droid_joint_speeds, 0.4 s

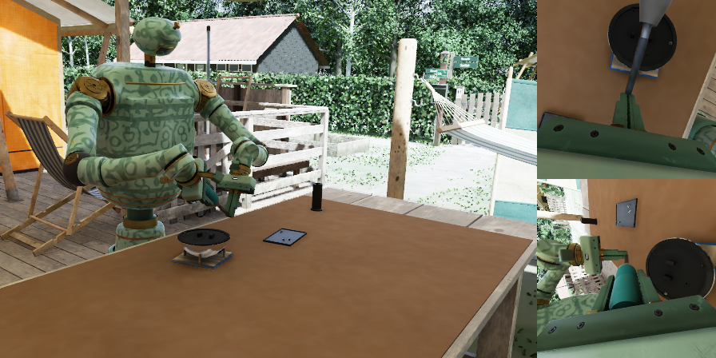R joints 52 34 -36 80 138 -111 36, 496 -143 188, -22 78 -58, 40 -47 -79, 37. L joints 51 21 -61 101 81 -91 16, 458 -10 101, 13 -46 -88, -96 -27 0, 2. Torso joints 324. Base. Camera 1463 -1126 522, -60 78 -20, 79 61 3

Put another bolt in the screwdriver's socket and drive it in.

[0.00, 0.00, 0.00, 0.00, 0.00, 0.00, 0.00, 0.75, -0.01, 0.00, 0.01, -0.01, -0.01, 0.02, -0.01, 0.85, 0.000, 0.000, 0.000, 0.000]
